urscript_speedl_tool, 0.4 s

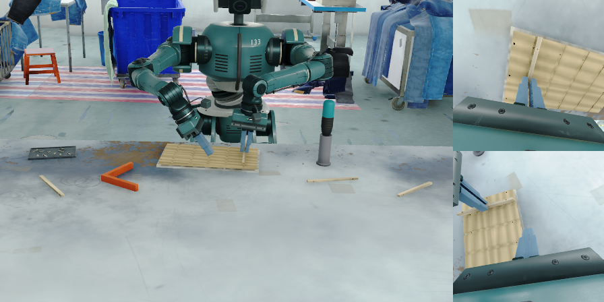R -35 634 1690, 57 82 -6, -10 0 -99, 0. L 79 658 1787, -10 99 1, -99 -11 7, 5. Base. Camera 705, 1 35 94, 100 -3 0

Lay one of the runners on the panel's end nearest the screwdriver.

speedl(in_tool([0.000, 0.000, 0.000, 0.00, 0.00, 0.00]), a=5) # right
rq_move(255) # right
speedl(in_tool([0.001, -0.002, 0.013, 0.00, 0.00, 0.01]), a=5) # left
rq_move(255) # left
set_base([0.000, 0.000, 0.000])
